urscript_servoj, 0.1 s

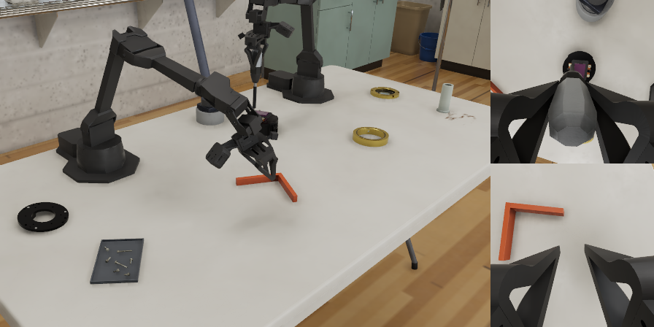R joints 11 26 79 22 63 112, 558 -303 110, 16 38 -91, 94 -34 2, 30. L joints 74 17 65 1 97 -79, 179 40 234, -1 -2 -100, -45 89 -1, 33. Camera 1310 -1138 703, -63 63 -45, 70 71 2
servoj([0.1919, 0.4530, 1.3744, 0.3905, 1.1026, 1.9634]) # right
rq_move(138) # right
servoj([1.2952, 0.3016, 1.1325, 0.0115, 1.6903, -1.3739]) # left
rq_move(127) # left

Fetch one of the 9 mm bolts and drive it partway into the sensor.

servoj([0.1140, 0.4777, 1.3384, 0.3439, 1.1393, 1.9714]) # right
servoj([1.2970, 0.3014, 1.1461, 0.0086, 1.6801, -1.3789]) # left
rq_move(144) # left
